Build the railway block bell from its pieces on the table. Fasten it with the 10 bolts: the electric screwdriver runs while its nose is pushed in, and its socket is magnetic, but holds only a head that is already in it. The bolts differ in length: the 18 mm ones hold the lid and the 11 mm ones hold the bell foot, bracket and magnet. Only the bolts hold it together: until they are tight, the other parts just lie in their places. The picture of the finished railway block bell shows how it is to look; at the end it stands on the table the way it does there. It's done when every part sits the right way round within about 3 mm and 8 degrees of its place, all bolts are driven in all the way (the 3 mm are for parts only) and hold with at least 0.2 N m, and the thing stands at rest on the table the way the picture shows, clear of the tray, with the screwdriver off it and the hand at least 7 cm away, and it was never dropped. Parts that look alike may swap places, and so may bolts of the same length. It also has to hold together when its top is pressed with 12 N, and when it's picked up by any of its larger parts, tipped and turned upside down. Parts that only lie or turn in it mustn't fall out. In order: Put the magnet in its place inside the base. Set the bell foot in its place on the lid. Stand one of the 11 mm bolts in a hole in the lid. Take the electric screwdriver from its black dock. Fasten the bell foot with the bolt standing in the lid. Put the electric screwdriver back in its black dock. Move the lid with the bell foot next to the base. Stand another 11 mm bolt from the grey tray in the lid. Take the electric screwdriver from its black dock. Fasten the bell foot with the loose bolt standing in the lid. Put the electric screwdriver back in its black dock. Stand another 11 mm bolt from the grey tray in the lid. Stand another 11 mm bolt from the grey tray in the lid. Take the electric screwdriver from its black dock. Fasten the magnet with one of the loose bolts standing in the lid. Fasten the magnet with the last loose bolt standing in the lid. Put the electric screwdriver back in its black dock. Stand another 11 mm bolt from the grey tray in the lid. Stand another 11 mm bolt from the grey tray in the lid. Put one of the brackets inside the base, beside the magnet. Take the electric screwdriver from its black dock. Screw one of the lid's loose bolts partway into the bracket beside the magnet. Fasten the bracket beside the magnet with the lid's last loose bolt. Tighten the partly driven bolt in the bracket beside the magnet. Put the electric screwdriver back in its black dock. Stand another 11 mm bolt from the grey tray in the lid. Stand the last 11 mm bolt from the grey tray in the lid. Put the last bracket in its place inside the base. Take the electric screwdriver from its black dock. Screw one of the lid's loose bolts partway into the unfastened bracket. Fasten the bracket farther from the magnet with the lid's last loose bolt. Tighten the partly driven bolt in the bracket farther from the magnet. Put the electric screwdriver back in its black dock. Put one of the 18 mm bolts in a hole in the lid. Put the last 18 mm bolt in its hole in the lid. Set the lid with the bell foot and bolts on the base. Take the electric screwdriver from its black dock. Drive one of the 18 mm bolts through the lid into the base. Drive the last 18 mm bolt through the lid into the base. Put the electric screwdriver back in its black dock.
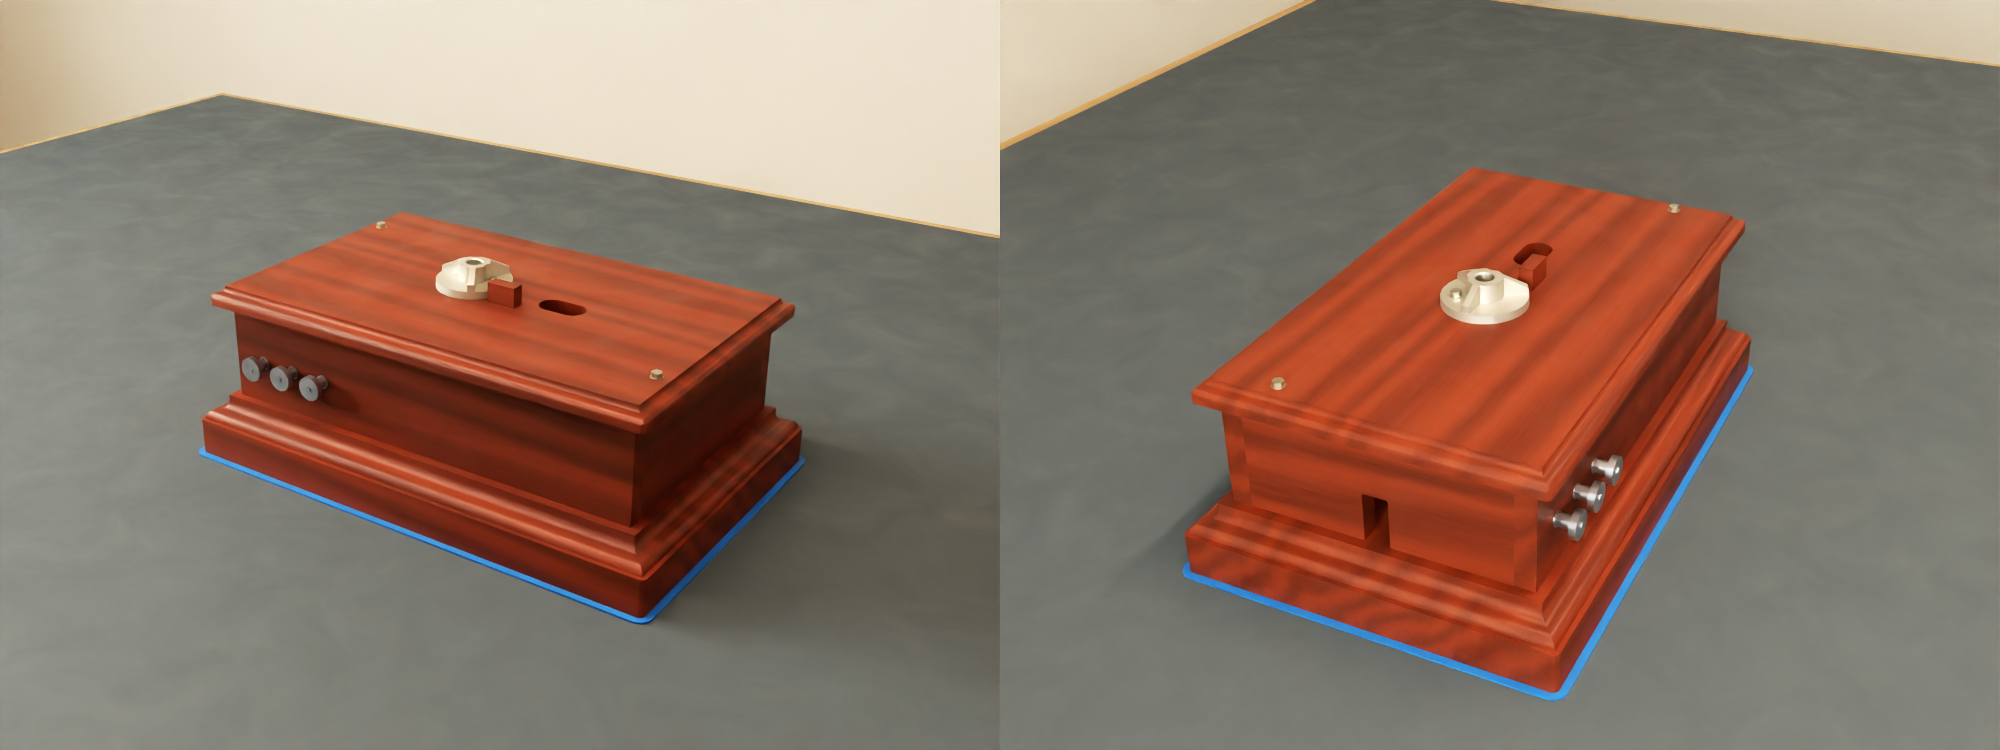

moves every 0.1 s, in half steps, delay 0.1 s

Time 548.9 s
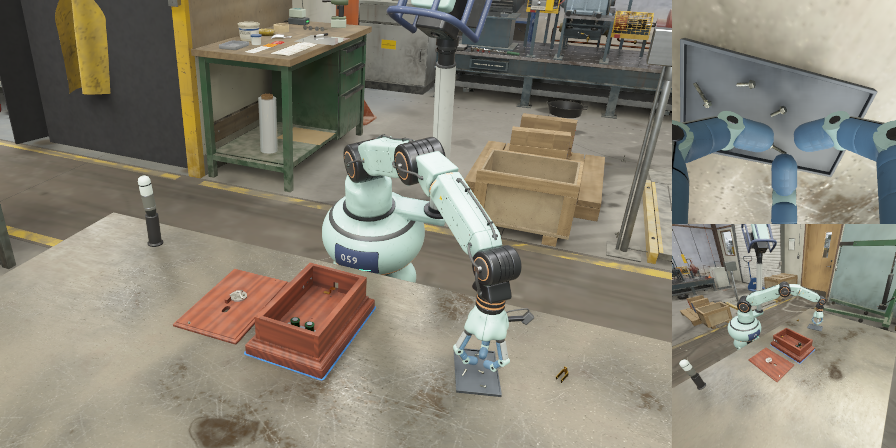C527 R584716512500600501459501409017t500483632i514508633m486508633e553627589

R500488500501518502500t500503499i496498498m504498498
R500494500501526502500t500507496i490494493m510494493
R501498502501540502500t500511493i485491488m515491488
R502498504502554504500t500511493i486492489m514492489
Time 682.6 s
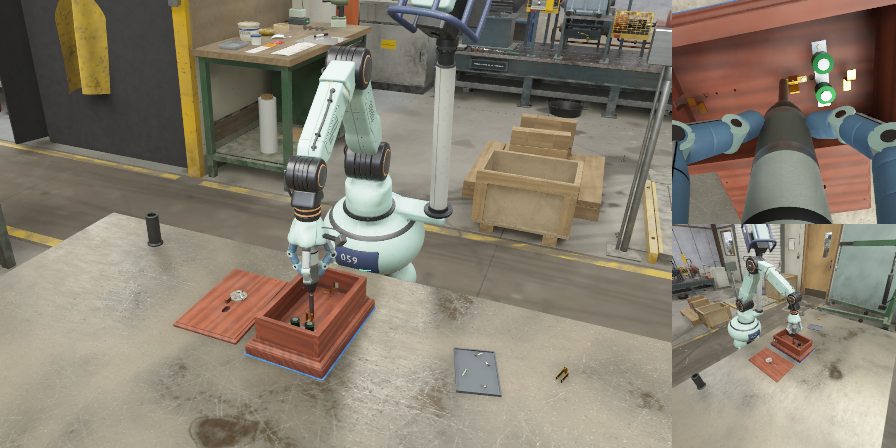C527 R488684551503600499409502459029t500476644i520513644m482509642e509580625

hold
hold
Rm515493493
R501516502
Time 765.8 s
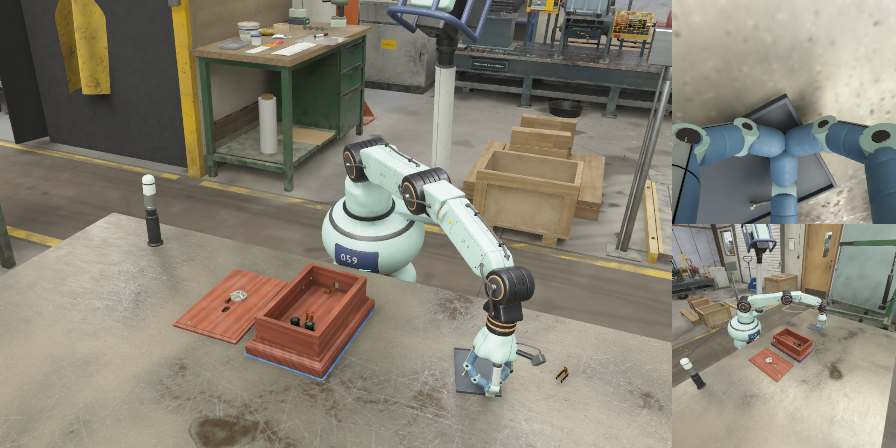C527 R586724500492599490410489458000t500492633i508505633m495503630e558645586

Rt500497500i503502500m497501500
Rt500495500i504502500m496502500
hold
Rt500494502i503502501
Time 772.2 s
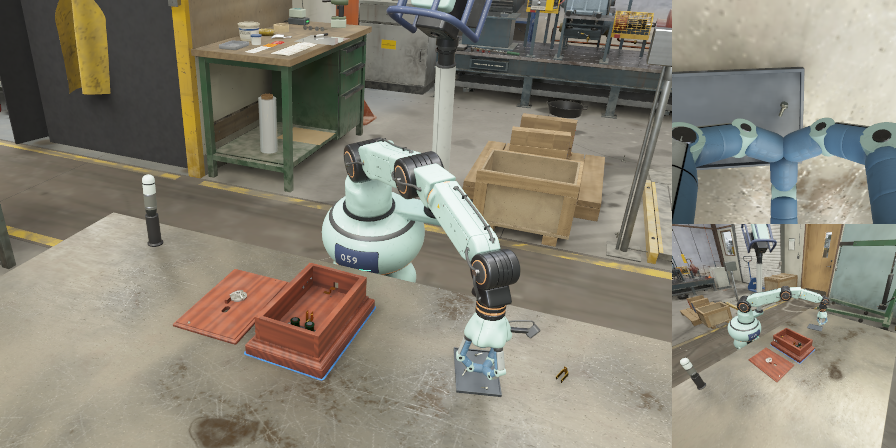C527 R583715501502600493437496422000t500493629i506503628m494504628e552635586

R500500500m496502504
R500500500m496502504
Ri502501502
hold
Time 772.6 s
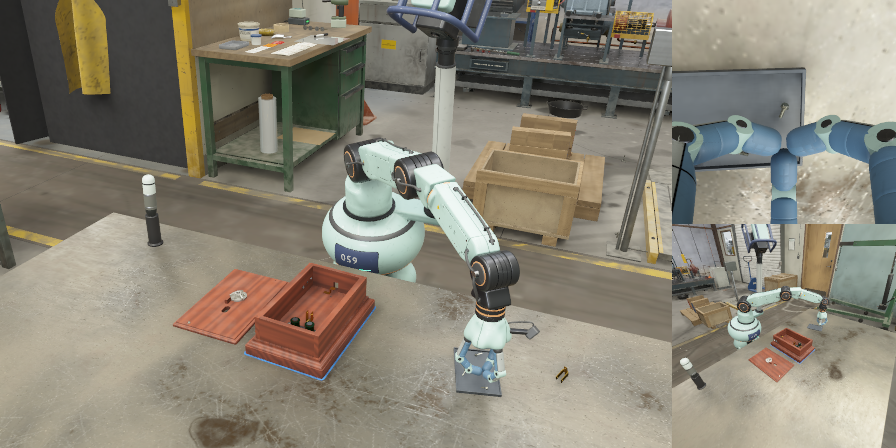C527 R583715501502600493438496422007t500489632i510506633m490506633e552635586

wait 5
R502506499
R507520496498496501500
R513528494498494501500
R513528495501494502500
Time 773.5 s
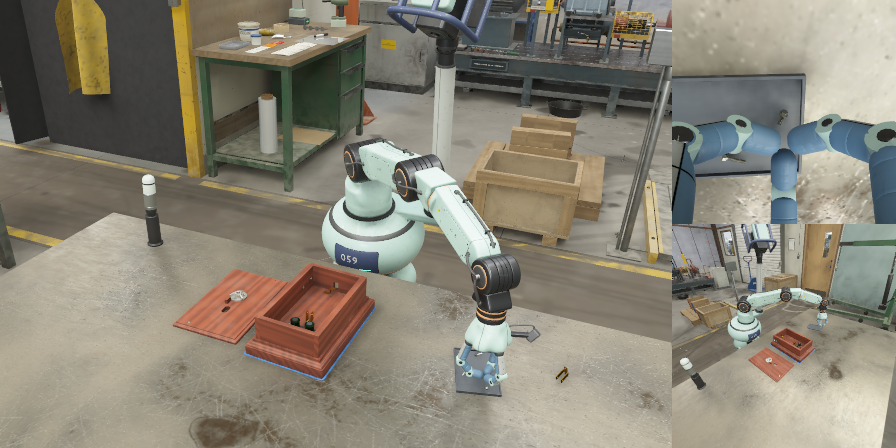C527 R584719500502600493439495421007t500489632i510506633m490506633e554639585

R511524495
R505520497500498500500
R502514499
R500506500
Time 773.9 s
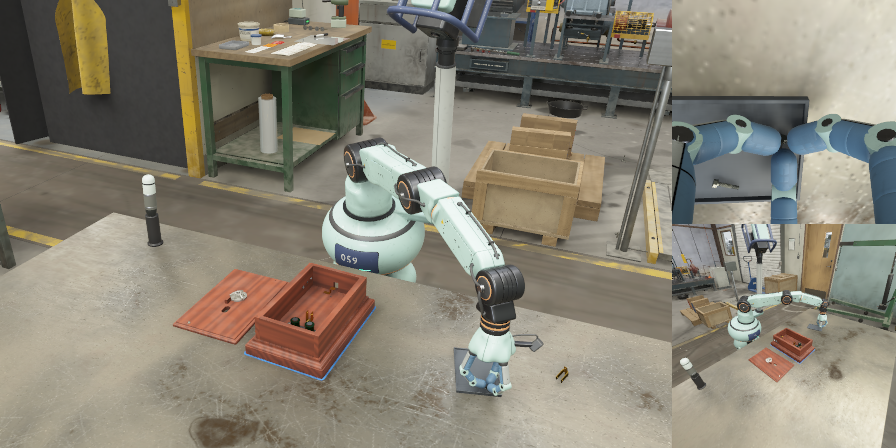C527 R586723500502600493441495419007t500489632i510506633m490506633e555644585

hold
hold
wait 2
R500502500
R500508500
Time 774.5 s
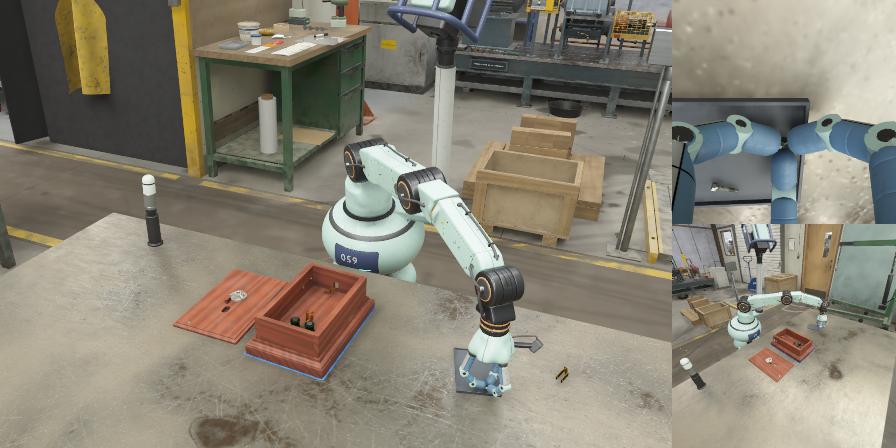C527 R586724500502600493441495419007t500489632i510506633m490506633e555644585

R500512500
R500514500
R498514501
hold
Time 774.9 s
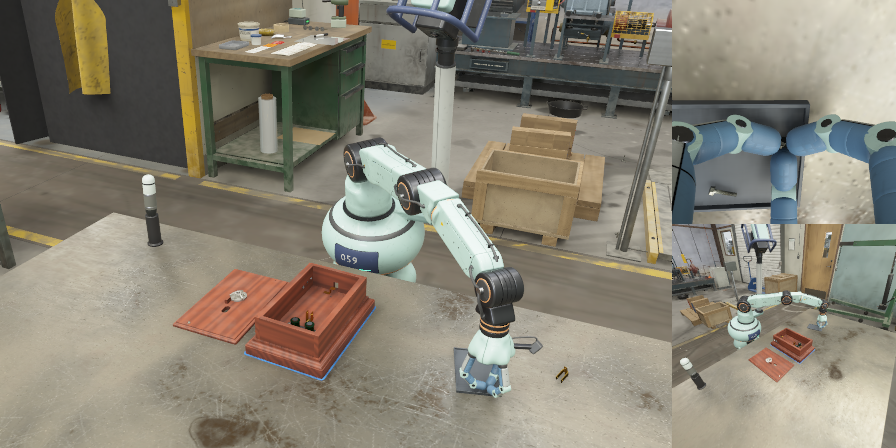C527 R586724500502600492441495419005t500489632i510505631m492505630e555645585

R499510503m497502503
Ri500501502m497502504
R501512502t500505500i497499501m502499502
hold
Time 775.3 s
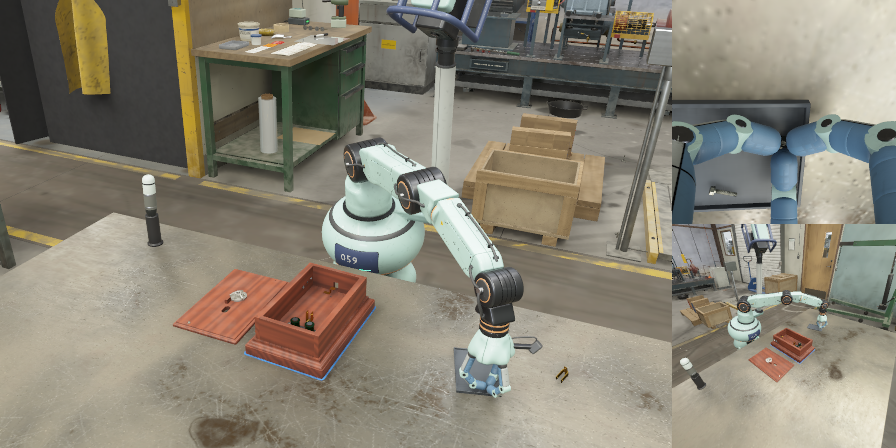C527 R586724500502600492441495419003t500490633i509505632m493504631e555645585

Rt500505500i497498501m502499502
R498512501t500499500i501500501m502499502
R498512501m502498502
Rt500505497i495497497m503498499
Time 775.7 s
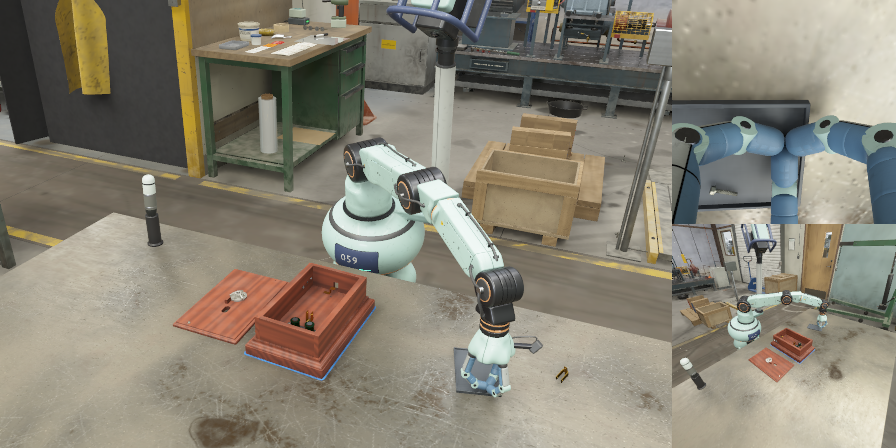C527 R586724500502600492441495419002t500490633i509505632m495503631e555645585

Rt500510493i489494492m507496494
Rt500514490i484491487m512493489
Ri484491487
Rt500513491
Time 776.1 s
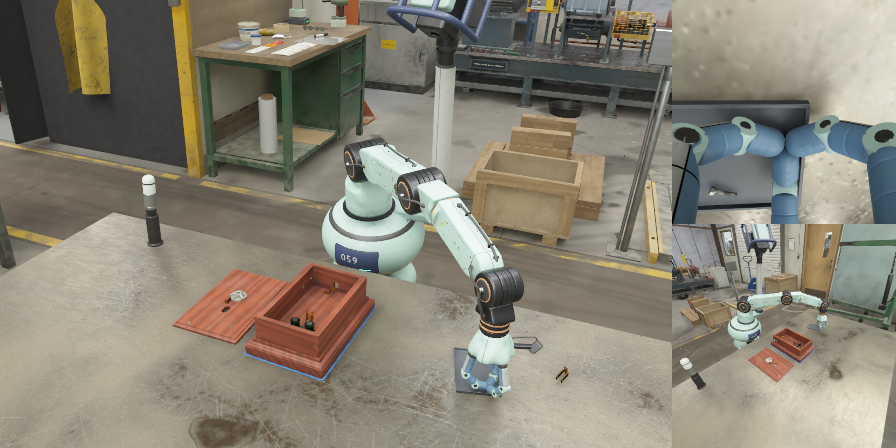C527 R586724500502600492441495419000t500492633i509505631m496503630e555645585

Ri485492488
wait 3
Rm512493490
hold
Rt500507495i491495494m507496495
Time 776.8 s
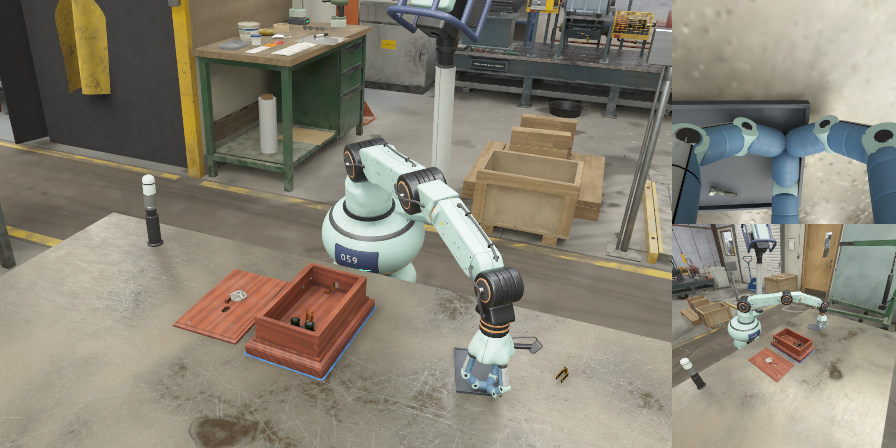C527 R586724500502600492441495419000t500492633i509505632m496503630e555645585

Rt500501500i499499500m501499500
Rt500498500i502501500m498501500
Rt500496500i504502500m496502500
Rt500496500
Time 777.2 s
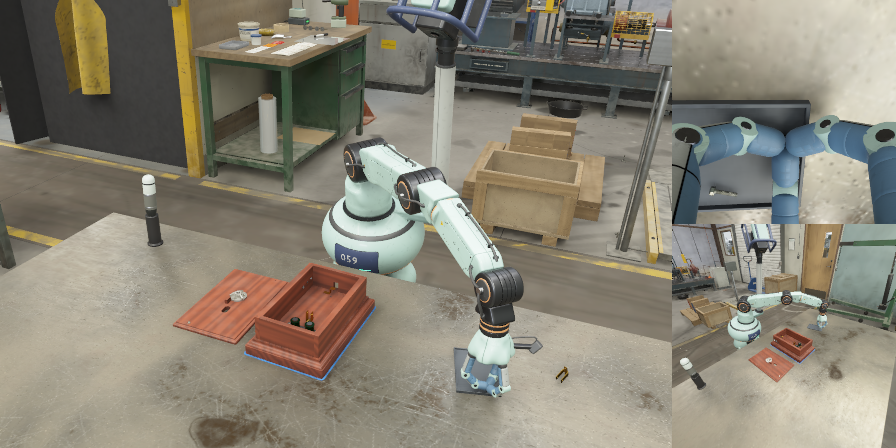C527 R586725500502600492441495419002t500491632i509505630m495504629e555645585

hold
Rt500497501i503502502
Ri504503503m498501502
Rt500497502
Rt500497502m498501502
Rt500497502i504503504
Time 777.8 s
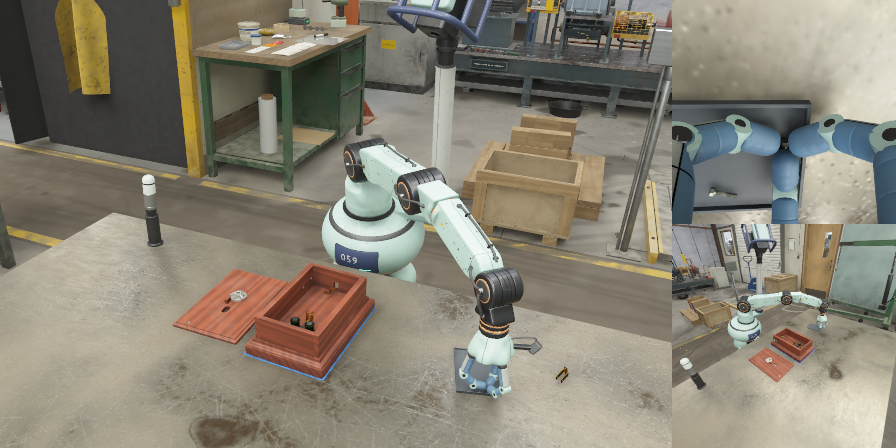C527 R585724500502600493441495419009t500487633i512507631m492506630e555645585

Ri504503504m498501502
Rt500497502
R500508500i505503504m498501502
hold
Ri505503504
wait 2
Ri505504504
Ri506504505
hold
Rt500499502
hold
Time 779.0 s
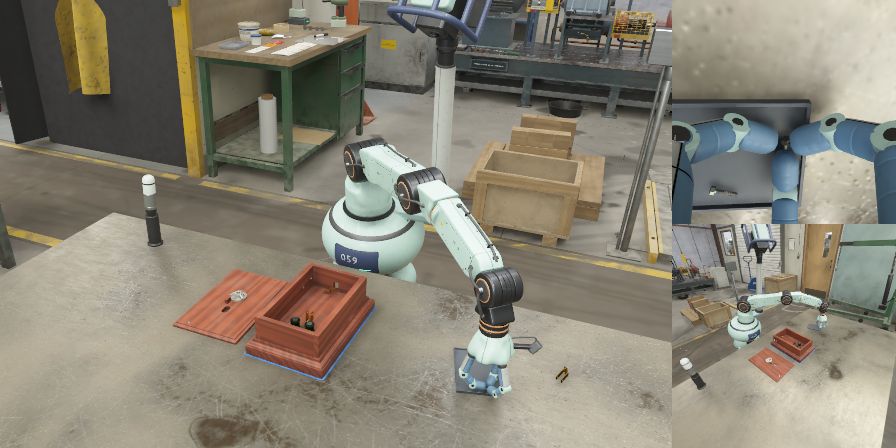C527 R585724500502600493441495419009t500486633i512507631m491506631e555645585

Ri506504505
Rt500499501
Rm500501500
Rm500501500
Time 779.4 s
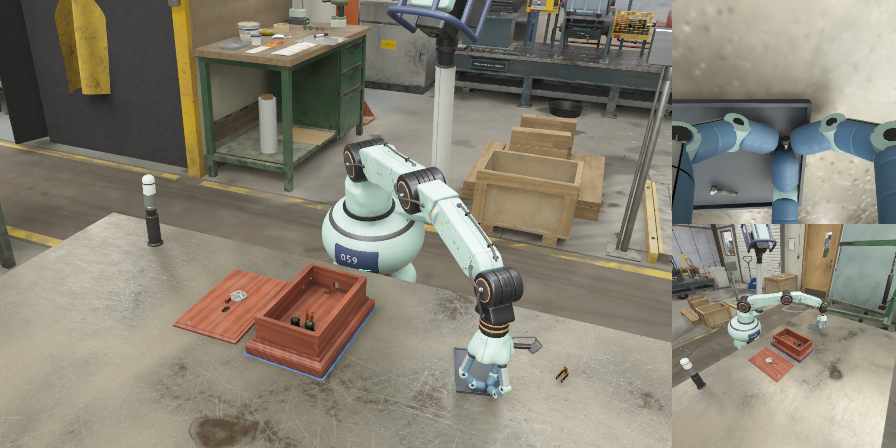C527 R585724500502600493441495419009t500487633i512507631m491506631e555645585

Ri507504505m500500499
Rm500499500
hold
Rt500500501m501499500
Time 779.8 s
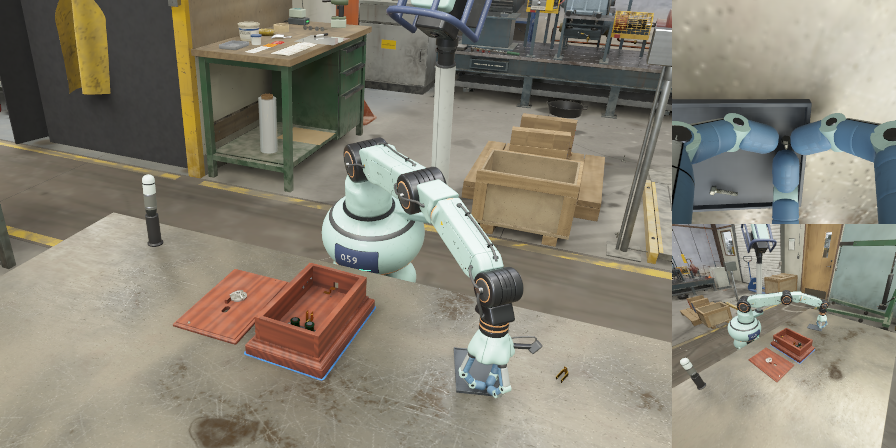C527 R585724500502600493441495419009t500487633i512507631m492506630e555644585

hold
hold
Rt500499500
Rt500499500
hold
Ri508504505
hold
Ri508505506
hold
hold
hold
Rt500500501
Rt500501500
hold
Ri509505506
hold
Rt500499500i509505507
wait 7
Ri510505507
hold
hold
hold
hold
hold
Ri510506508
hold
Rt500502499i502502502m499500501
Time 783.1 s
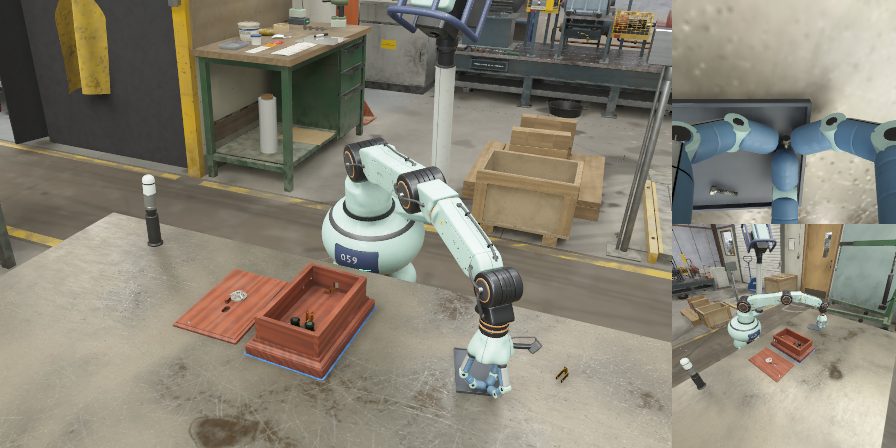C527 R585724500502600492441495419009t500487633i512507632m492505630e555644585

R502508499t500504498i497499499m502498500
R500508500t500506496i494497496m505497497
R499506503t500505497i494496497m505497497
R498506505t500498502i500500503m495503504
R497504508t500497502i501500504m493503505
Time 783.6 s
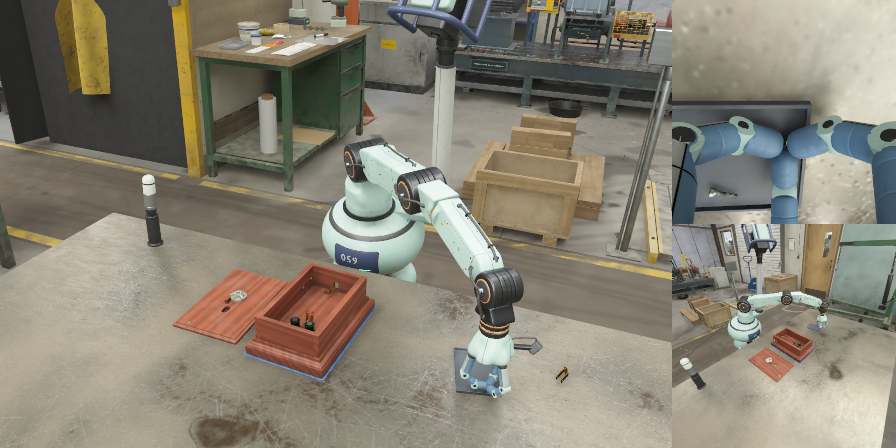C527 R585725500502600493441495419002t500491631i509505630m495504629e555644585

R496504511m492504506
R495506512i501500503m493503505
R495508512m494503505
R496506513m497501503
